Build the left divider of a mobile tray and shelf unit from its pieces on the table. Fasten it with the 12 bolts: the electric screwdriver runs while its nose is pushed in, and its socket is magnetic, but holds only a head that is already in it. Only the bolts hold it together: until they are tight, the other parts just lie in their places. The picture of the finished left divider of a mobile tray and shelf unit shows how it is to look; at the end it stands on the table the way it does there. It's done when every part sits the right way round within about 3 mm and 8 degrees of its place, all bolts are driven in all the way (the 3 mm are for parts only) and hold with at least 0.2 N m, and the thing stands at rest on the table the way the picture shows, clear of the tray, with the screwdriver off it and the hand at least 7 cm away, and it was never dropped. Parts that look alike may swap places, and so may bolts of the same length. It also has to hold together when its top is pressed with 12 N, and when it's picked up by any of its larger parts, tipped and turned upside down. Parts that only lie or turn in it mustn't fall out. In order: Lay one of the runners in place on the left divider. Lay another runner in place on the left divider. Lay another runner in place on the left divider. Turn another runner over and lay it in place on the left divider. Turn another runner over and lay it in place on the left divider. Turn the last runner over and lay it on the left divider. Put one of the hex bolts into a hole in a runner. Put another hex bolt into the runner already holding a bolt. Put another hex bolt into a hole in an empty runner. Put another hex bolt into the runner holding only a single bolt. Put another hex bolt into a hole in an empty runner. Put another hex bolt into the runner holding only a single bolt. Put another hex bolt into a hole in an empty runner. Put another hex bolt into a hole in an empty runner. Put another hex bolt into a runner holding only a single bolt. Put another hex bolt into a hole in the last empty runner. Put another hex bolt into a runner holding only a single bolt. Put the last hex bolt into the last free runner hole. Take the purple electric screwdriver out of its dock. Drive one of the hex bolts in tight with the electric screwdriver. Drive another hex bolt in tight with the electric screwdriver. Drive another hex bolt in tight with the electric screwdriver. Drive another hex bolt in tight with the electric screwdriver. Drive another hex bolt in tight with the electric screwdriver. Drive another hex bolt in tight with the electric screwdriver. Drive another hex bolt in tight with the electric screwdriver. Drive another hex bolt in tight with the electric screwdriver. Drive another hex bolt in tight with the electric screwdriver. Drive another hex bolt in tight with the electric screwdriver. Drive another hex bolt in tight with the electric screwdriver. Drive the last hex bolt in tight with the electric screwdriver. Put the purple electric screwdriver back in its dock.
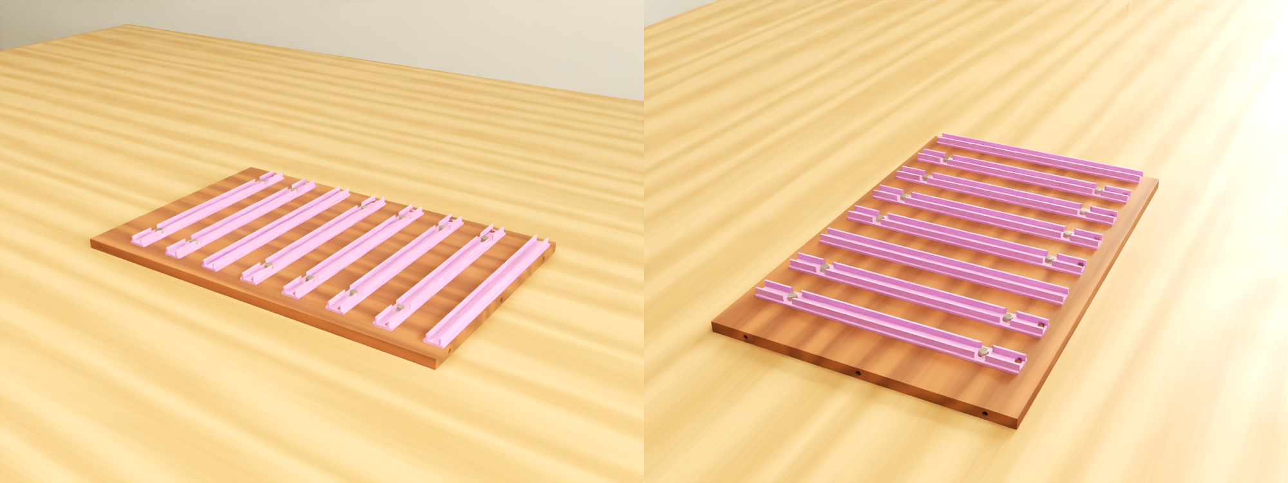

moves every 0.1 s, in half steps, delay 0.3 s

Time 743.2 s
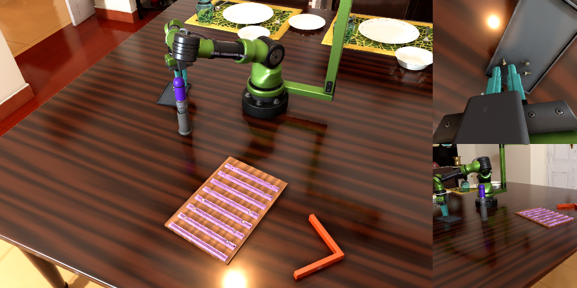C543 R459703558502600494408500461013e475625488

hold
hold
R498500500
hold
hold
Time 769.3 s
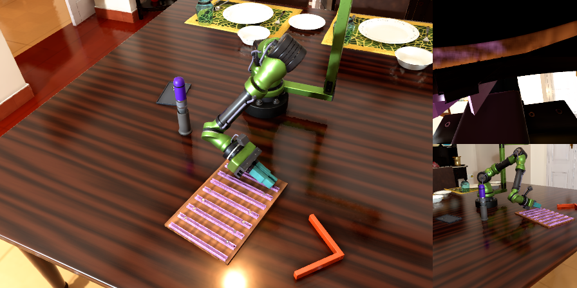C543 R534699421574542447559500581006e542615456

hold
hold
hold
hold
hold
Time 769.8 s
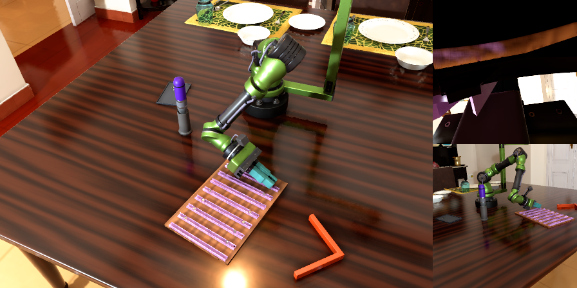C543 R534699421574541447559499581006e541615456

hold
hold
hold
hold
hold
hold
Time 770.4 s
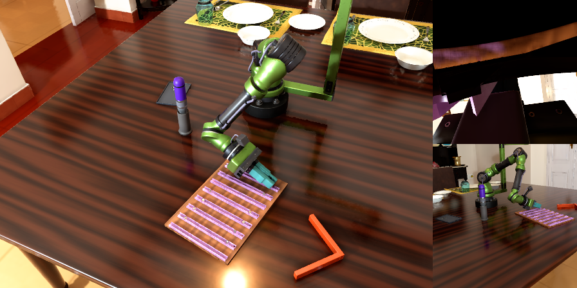C543 R534699421574541447559499581006e541615456

R500502498
R500500498
hold
hold
hold
hold
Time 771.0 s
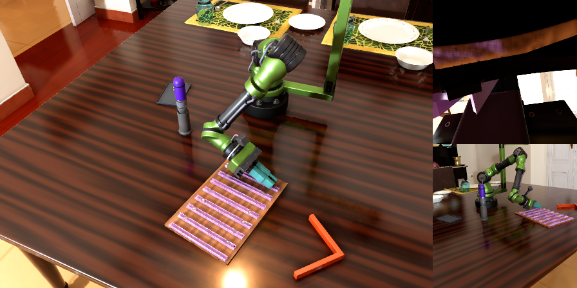C543 R534699421574542447559499581006e542615456

R500500500500500500515
R500500500500500500509
hold
hold
hold
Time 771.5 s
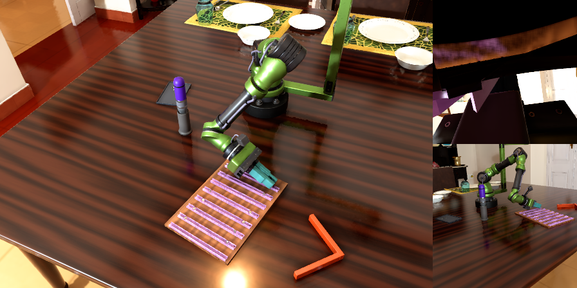C543 R534699421574542447559499581006e542615456

hold
R500500500500500500504
R500498500
R502492500500500500514
R502488500
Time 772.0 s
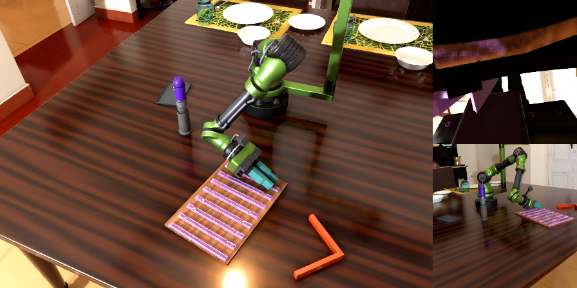C543 R534699421574542447559499581015e542615456

R500486500
R498488500
hold
hold
hold
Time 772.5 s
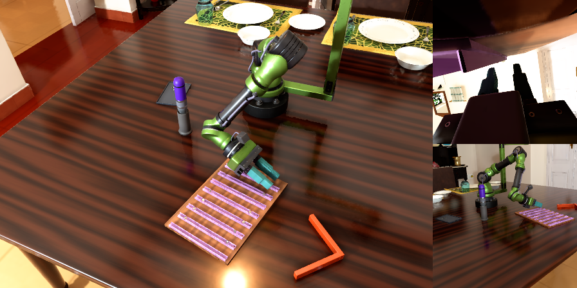C543 R534697421573542447559499581029e542614457

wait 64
R496492502
R490482503500500502505
R476466506
R463452510502498504500
R445436511504496504500e480462527
R433426510506496504497
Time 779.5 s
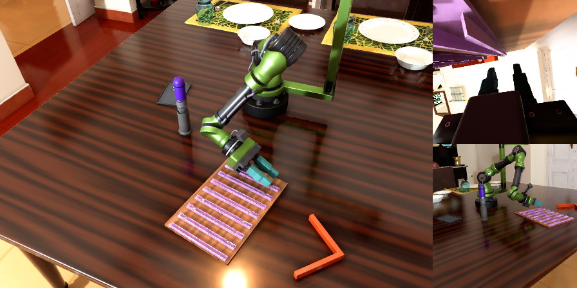C543 R533694421573542447559500581029e542612458

R427422513506496506500
R427424519504496506500
R428426524504496506500
R428428526504496506500
R426430531504496506500
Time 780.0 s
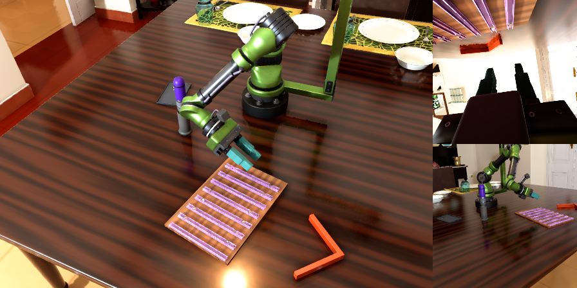C543 R519678424573547450557500582031e536601465

R423432539504496506500
R425436543506496506500e458482535
R425442547505496508500
R423448549505496508500
R421452553503494508500
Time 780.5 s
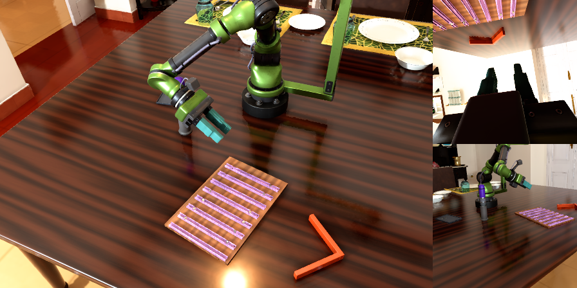C543 R499658432571553455554500584031e524592476

R424462561503494508500
R430470570505494508500
R433480576505496508500
R435488582505496510500
R438496588505494510500
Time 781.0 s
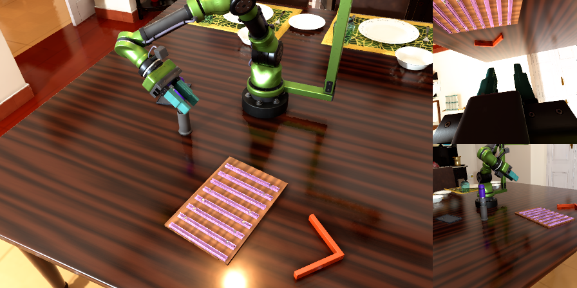C543 R478645446569561460550500587031e511589486

R442500595505494510500
R446502599505494508500e460500560
R452504599505494510500
R460504602505494510500
R468504602505494510500
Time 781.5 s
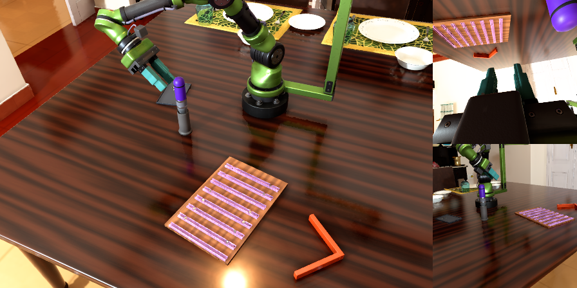C543 R461642468565569467546500589031e500589498

R473506605505494510500
R477510605505494510500
R484518603505494510500
R488526599505496510500
R496538594503496510500e495502512
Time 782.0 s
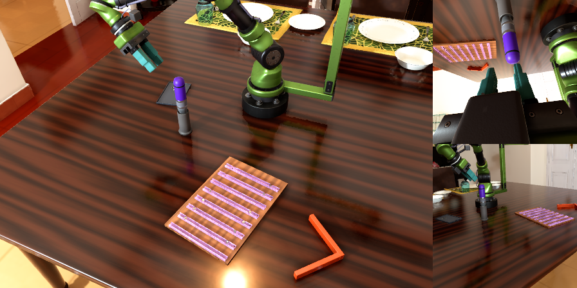C543 R450643495560576473541500591031e493589511

R501552588503494508500
R507566583503494508500
R509576577503496508500
R508582569503498508500e480516495
R506586561504498506500
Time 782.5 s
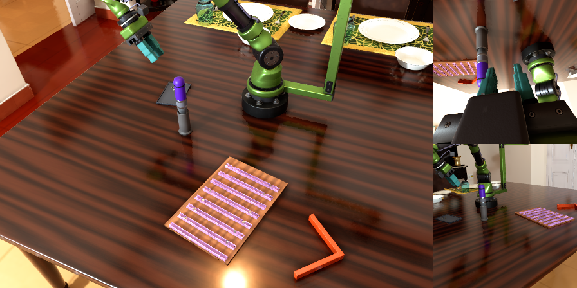C543 R448652521554582478537500593031e492590517

R506590557504496506500
R508594557504496506500e468530500
R513594551504496506500
R515590547504498506500e465538490
R513580541502498506500
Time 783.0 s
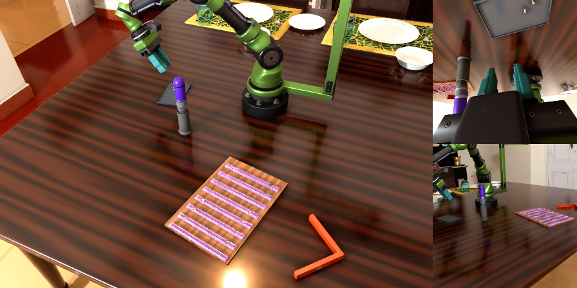C543 R450674539549585482534500594031e486594518

R510566533502498504500
R507546520502498504500
R503528508
R500512502
R500504500
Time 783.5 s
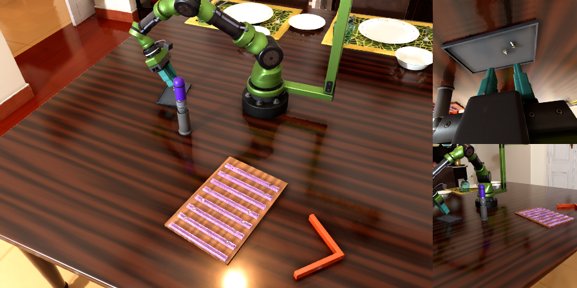C543 R453696551546587484532500595031e477604518

hold
hold
hold
R500500500
hold
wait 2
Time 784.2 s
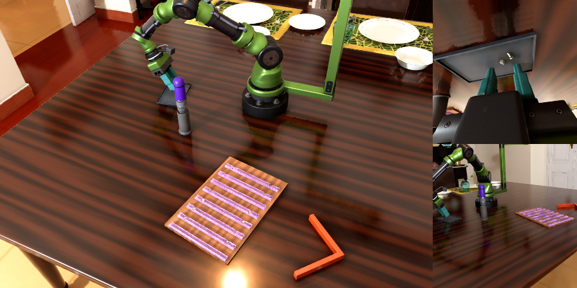C543 R454700552545588485531500595031e476605518

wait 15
R500502498500500500479
R502504496
R504506494
R502506496
R500508498
R500508500
R500508500
R500508500
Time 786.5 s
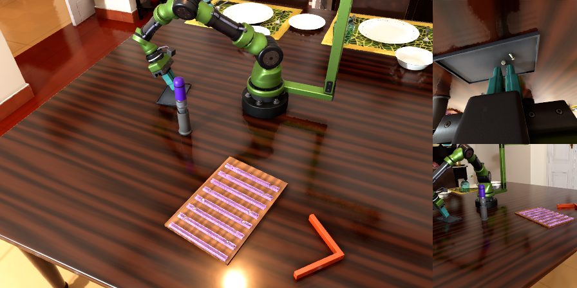C543 R454701551545588485531500595009e476605518

R500506500
hold
hold
hold
hold
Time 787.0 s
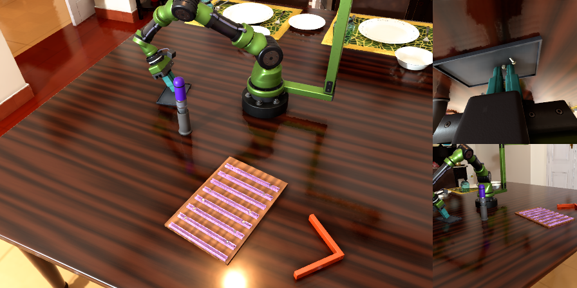C543 R454703551545588485531500595009e475606518

hold
hold
hold
R500502500500500500497
hold
hold
hold
hold
R500500500
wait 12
R498498494
R497496490e499502488
R495498488
R495502488
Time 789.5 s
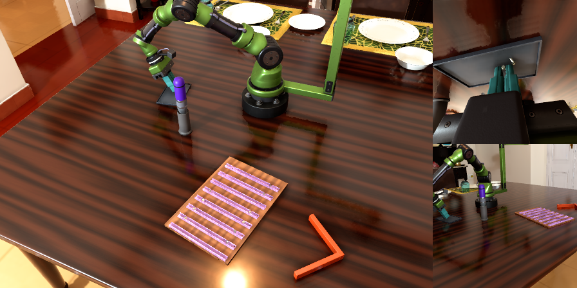C543 R454703551545588485531500595006e475607518

hold
R498502496500500500505
R500500500
hold
hold
